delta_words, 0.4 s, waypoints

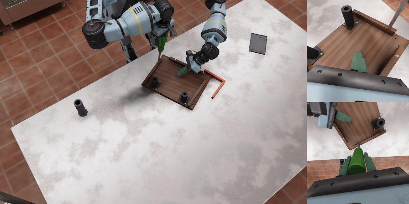R 50 993 893, -1 100 1, -71 0 -71, 36. L 151 1169 818, -69 69 -21, -5 25 97, 0. Base. Camera 1961, 1 88 48, 100 -1 0

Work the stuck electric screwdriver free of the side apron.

R right 1 down 1 away 3 ccw 17 close 1 L right 1 down 18 away 3 tipaway 1 tipright 1 open 1 B500500500
